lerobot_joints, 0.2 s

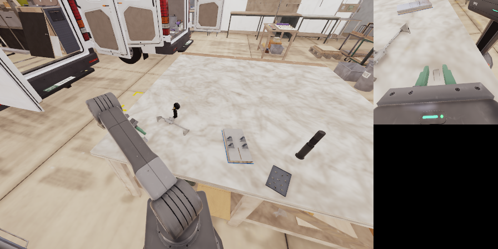R joints -36 77 48 -24 104 -24, 576 194 50, -34 -74 -58, -91 42 0, 34. Torso joints 449. Base. Camera -85 -9 736, 72 -10 -68, -13 -99 0
{"j1.pos": -36.0, "j2.pos": 77.5, "j3.pos": 48.1, "j4.pos": -23.6, "j5.pos": 103.7, "j6.pos": -23.9, "grip.pos": 31, "t1.pos": 448.5, "forward.pos": 0.0, "left.pos": 0.0, "turn_left.pos": 0.0}

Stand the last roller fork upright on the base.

{"j1.pos": -36.0, "j2.pos": 78.8, "j3.pos": 47.4, "j4.pos": -23.5, "j5.pos": 103.0, "j6.pos": -23.6, "grip.pos": 31, "t1.pos": 448.5, "forward.pos": 0.1, "left.pos": 0.2, "turn_left.pos": 0.0}
